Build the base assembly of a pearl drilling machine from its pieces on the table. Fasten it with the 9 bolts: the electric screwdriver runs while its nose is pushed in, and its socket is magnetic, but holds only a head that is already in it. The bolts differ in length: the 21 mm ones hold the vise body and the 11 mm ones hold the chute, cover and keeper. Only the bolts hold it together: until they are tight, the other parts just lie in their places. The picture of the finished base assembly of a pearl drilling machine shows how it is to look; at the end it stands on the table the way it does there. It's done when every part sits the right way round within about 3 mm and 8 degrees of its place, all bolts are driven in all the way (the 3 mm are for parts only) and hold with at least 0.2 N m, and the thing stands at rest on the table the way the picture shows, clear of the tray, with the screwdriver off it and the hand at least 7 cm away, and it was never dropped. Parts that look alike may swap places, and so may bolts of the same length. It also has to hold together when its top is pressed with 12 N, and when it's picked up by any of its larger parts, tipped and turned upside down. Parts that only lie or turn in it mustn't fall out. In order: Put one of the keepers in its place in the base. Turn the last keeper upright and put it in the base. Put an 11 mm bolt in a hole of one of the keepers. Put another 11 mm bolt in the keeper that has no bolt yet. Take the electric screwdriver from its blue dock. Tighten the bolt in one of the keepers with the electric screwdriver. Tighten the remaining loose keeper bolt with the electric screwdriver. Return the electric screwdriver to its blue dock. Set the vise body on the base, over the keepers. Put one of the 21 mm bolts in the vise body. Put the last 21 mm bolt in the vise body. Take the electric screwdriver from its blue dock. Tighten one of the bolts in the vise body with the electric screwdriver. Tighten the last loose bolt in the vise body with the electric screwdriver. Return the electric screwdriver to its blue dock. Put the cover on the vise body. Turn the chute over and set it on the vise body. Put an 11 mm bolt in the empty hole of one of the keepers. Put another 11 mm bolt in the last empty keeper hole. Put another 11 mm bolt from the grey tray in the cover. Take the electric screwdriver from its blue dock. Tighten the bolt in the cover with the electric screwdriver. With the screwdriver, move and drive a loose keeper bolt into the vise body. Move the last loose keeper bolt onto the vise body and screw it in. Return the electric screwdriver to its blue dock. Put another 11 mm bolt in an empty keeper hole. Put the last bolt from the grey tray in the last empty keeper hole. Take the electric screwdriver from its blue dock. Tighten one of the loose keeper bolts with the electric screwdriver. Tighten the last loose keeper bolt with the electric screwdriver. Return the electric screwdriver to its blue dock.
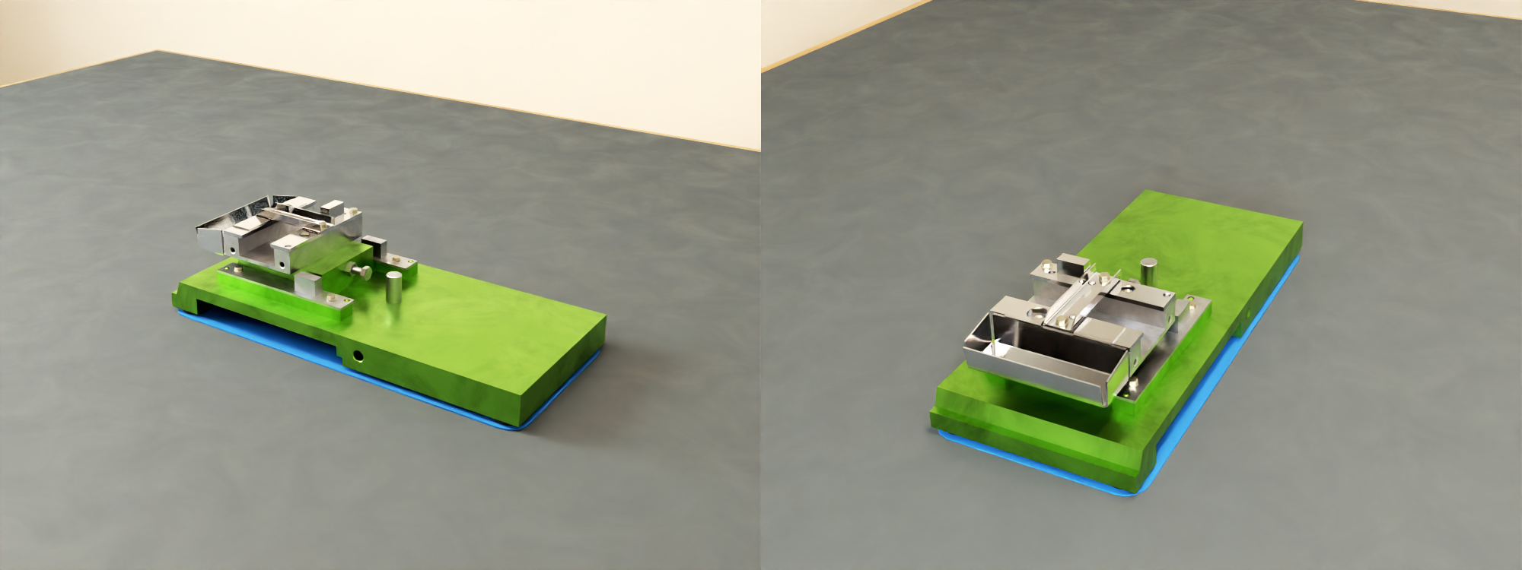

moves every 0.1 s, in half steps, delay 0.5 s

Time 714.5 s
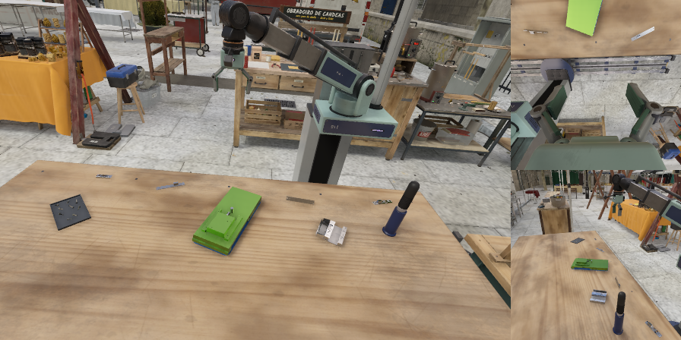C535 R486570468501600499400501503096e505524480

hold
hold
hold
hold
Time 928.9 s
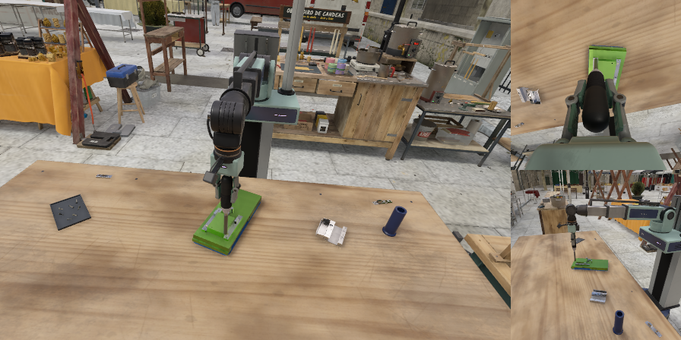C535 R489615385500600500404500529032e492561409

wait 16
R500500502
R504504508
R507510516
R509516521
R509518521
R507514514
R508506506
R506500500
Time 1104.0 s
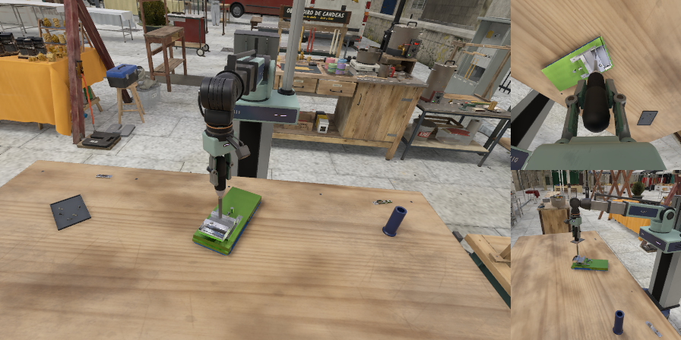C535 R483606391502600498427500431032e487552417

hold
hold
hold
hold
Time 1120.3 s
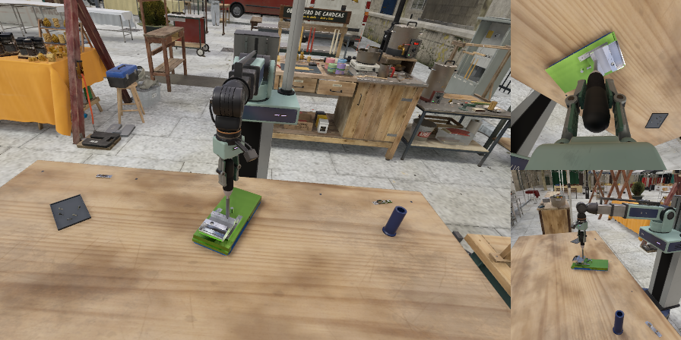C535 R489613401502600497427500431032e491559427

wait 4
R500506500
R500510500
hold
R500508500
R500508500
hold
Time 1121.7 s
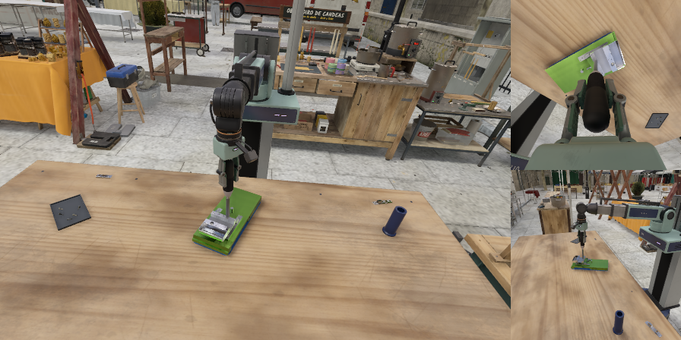C535 R489613401502600498427500431032e491559426

R500508500
R500508500
hold
R498508500
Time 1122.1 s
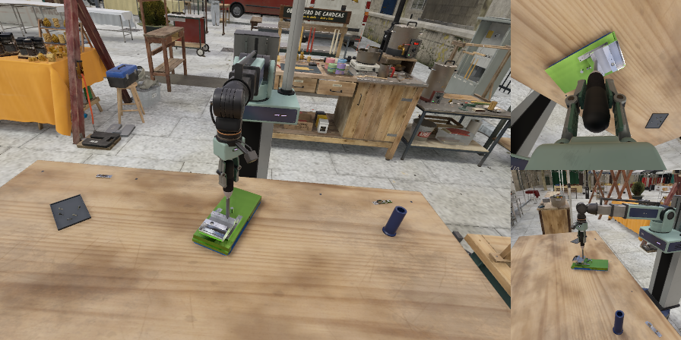C535 R490613401502600498427500431032e491560426

R498508500
hold
R500508500
R500508498
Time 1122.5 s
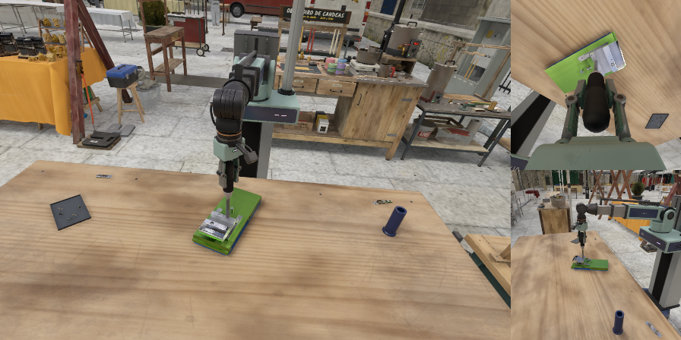C535 R490614401502600498427500431032e491560426

hold
R500508498
hold
R500508500
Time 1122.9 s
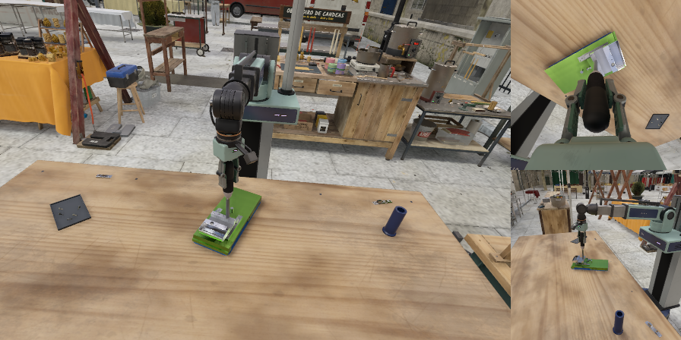C535 R489614401502600498427500431032e491560426

R500508500
hold
R500510500
hold
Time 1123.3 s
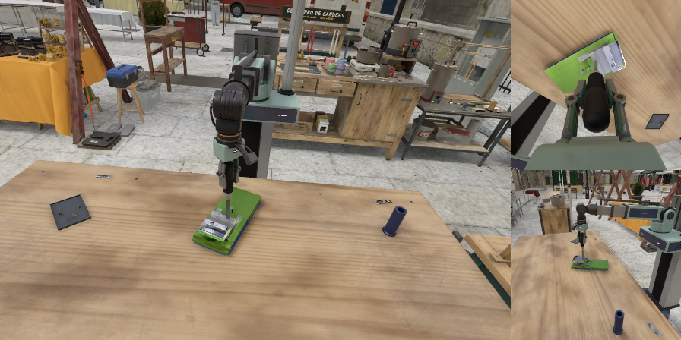C535 R489615401502600498427500431032e491560426

hold
hold
hold
hold
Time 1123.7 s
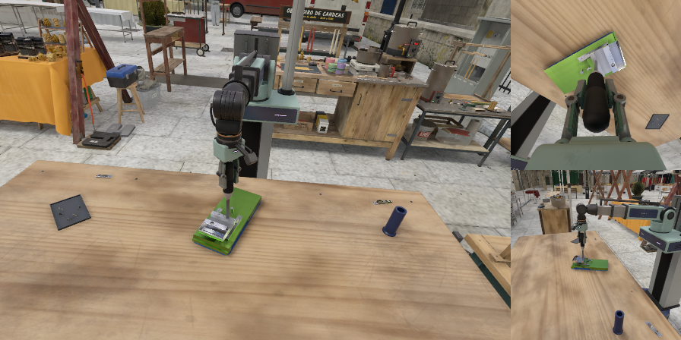C535 R490615401502600498427500431032e491561426

hold
hold
R498510498
hold
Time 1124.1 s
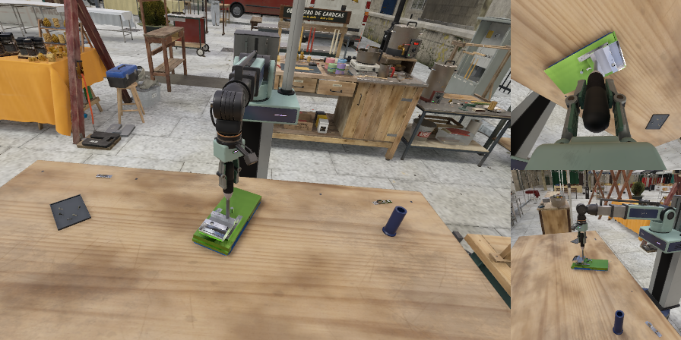C535 R490615401502600498427500431032e491561426

hold
hold
R500508500
hold
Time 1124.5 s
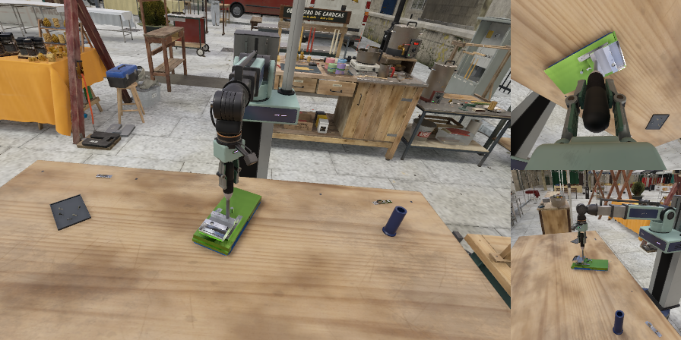C535 R490615401502600498427500431032e491561426

R500510500
hold
hold
hold
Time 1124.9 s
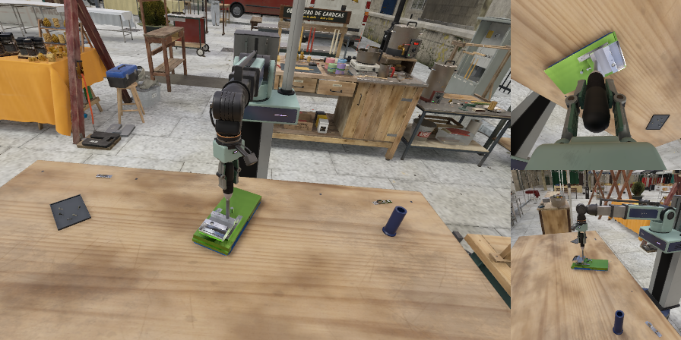C535 R489615401502600498427500431032e491561426

hold
hold
hold
hold
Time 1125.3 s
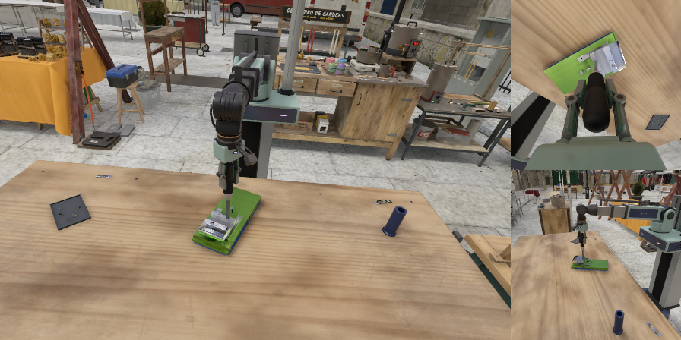C535 R489615401502600498427500431032e491561426

hold
R500508500
hold
hold
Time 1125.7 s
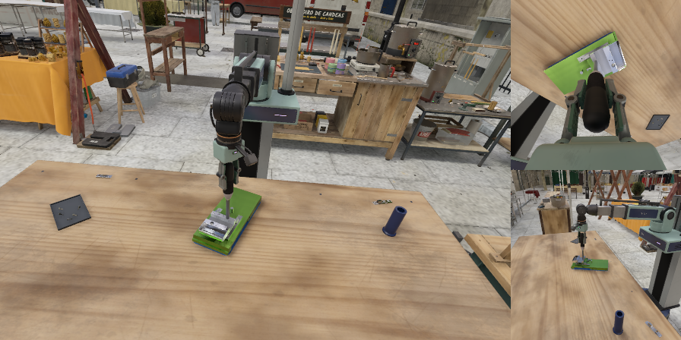C535 R489616401502600498427500431032e491561426

hold
hold
hold
hold
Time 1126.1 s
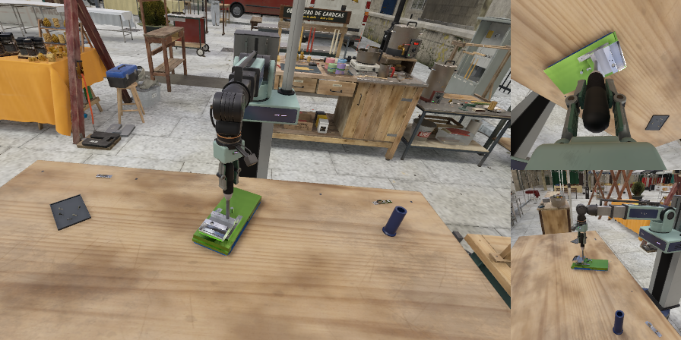C535 R490616401502600498428500431032e491561426

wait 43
R498502498
R498490498
R508472498
R524454499
R556440501
R590436505
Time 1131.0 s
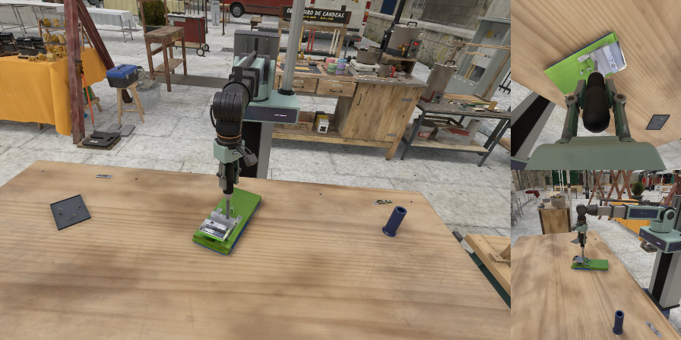C535 R490616401502600498427500431032e491561426

R620440505
R638448508
R648456511
R651466515
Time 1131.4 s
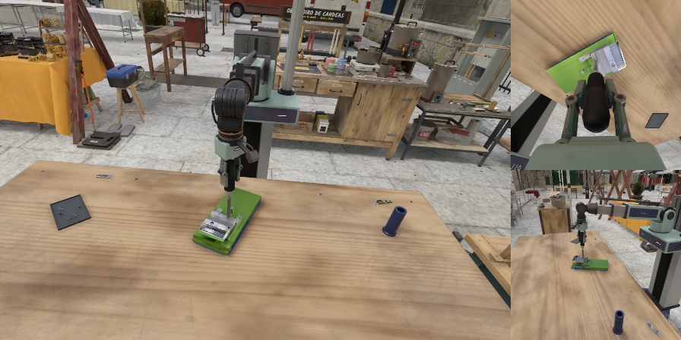C535 R491611401502600498427500431032e492559426

R651470515
R651472513
R652474511
R652478511
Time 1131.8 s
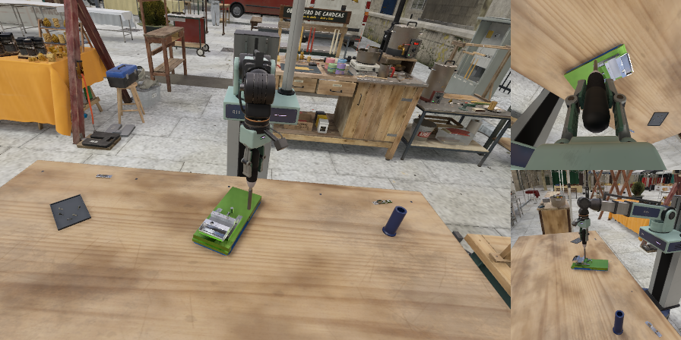C535 R510602401501600498427499431032e506551427

R650480513
R647480515
R645482515
R645484515
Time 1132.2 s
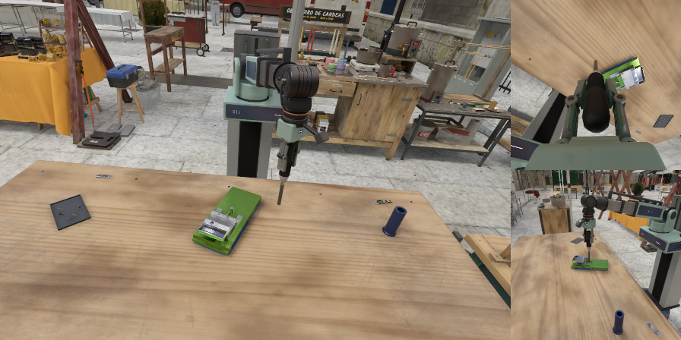C535 R533598403501600498427499431032e526546428

R646488511
R648492507
R648494505
R650494507
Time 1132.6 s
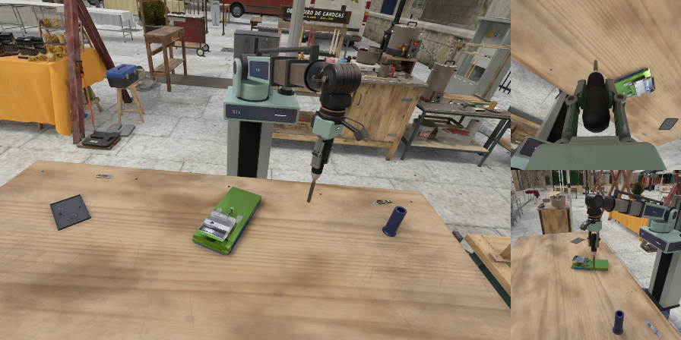C535 R557595405501600498427499431032e546544429

R648494509
R648498511
R648500511
R650502511
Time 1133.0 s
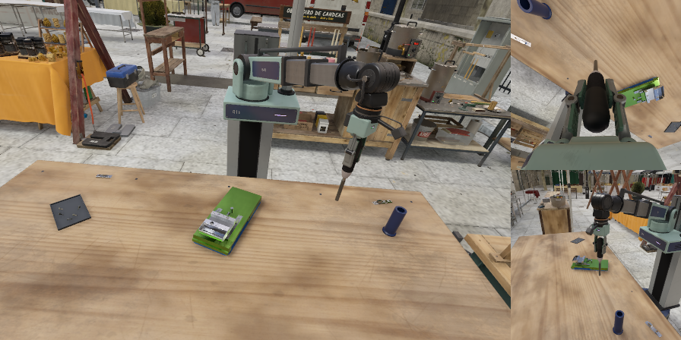C535 R580593407501600498427499431032e566542429

R642504508
R630510510
R608516508
R586520507
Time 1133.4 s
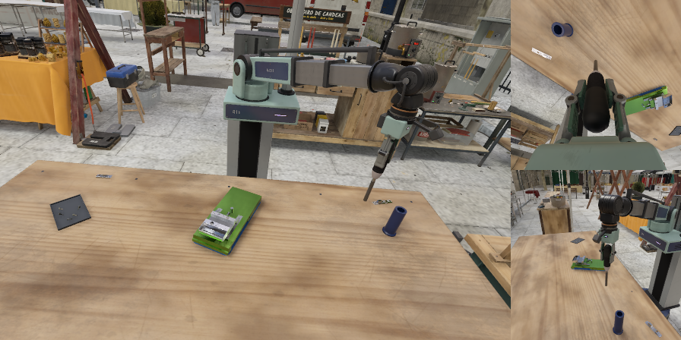C535 R607593408501600498427500431032e592541429

R560524506
R534526502
R516522501
hold
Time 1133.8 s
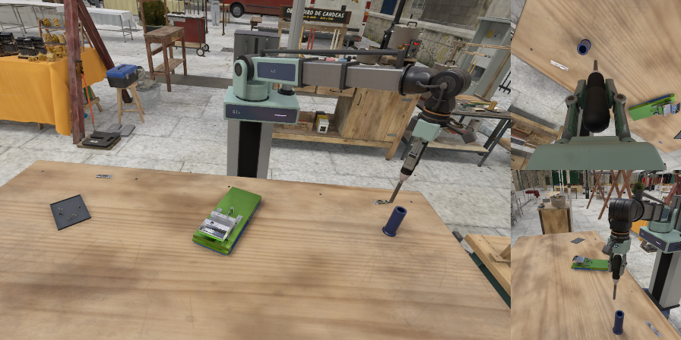C535 R626594409501600498427500431032e608542429

hold
hold
hold
hold
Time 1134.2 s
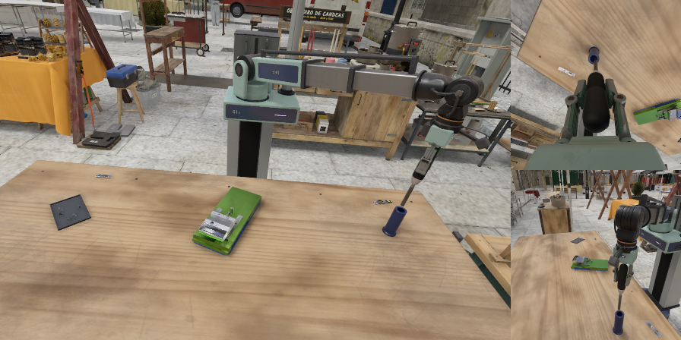C535 R636598410501600498427500431032e618545429

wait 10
R500500502
R502510502
R504526502
R504550500
R504574500
R504594498
R502606500
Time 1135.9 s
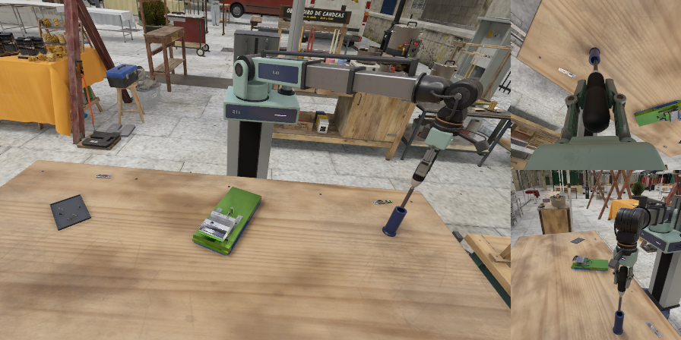C535 R636599410502600498427500431032e619546429

R500602500
R498588502
R498568502
R498548502
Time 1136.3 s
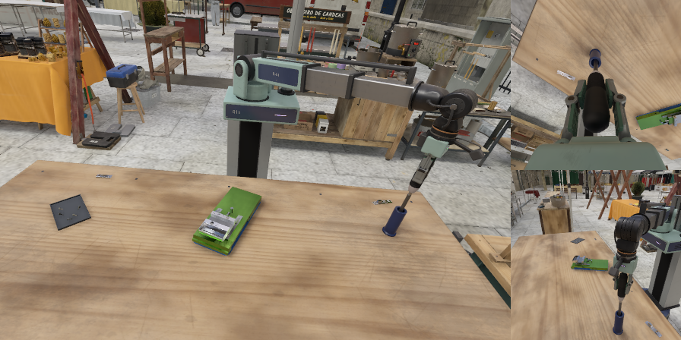C535 R637608410502600498427500431032e619552429

R500528502
hold
R500504500
hold
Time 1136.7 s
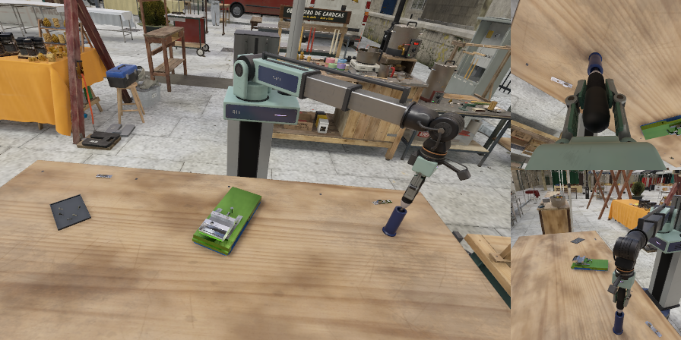C535 R637624410502600498427500431032e619566429

hold
hold
hold
hold
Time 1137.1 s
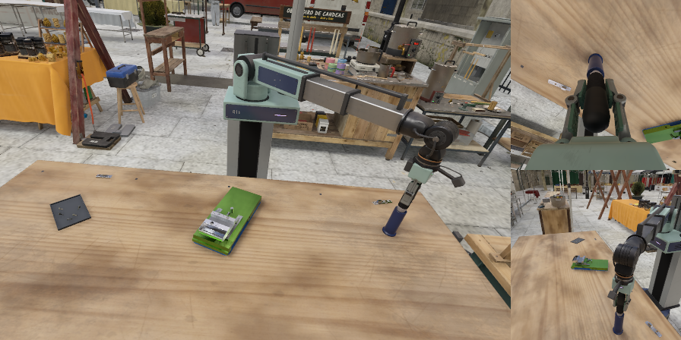C535 R637628410502600498427500431032e619572429

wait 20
R500500498500500500524
hold
hold
hold
R500496502
R500484502
R500464502
R500440502
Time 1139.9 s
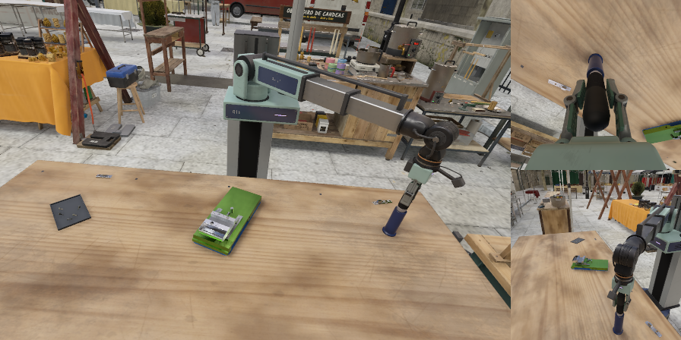C535 R637629410502600499427500431047e619572429

R502414502
R500390502
R501376510500504500500
R504376530500508500500
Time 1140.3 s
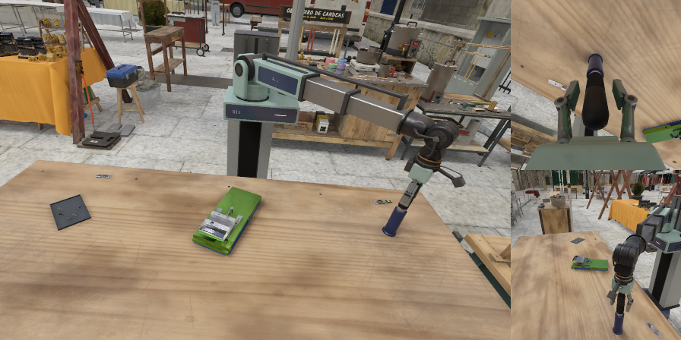C535 R637628410502600499427500431056e619572429

R507406554500516502500
R511470581500522502500
R513538593500528502500
R514590597502530500500
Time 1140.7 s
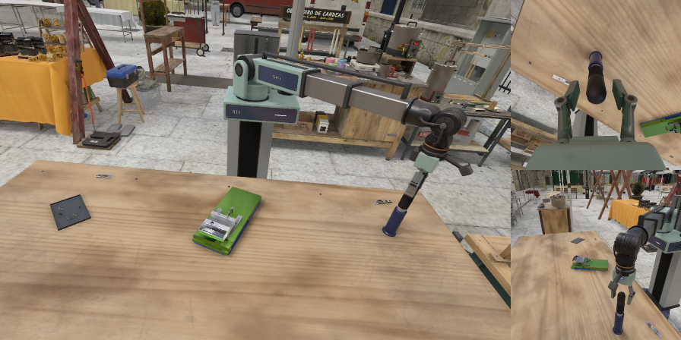C535 R637616410502600498427500431056e619561429

R515616589502532500475
R515628581502534500500
R514634573502536500500
R512638567502534500500
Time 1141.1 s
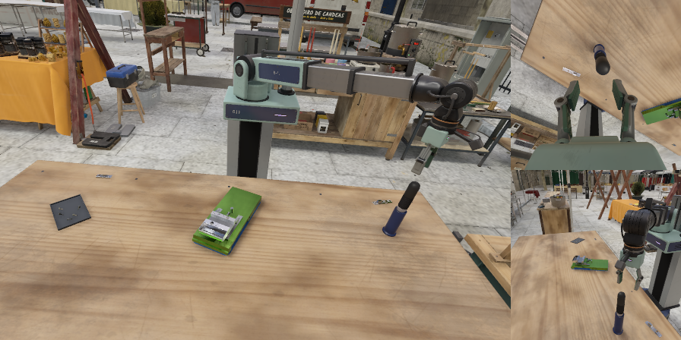C535 R638600417501600498423500437056e620548435

R508636561502532500500
R507628552502528500500
R505614544500524500500
R504598534500518500500
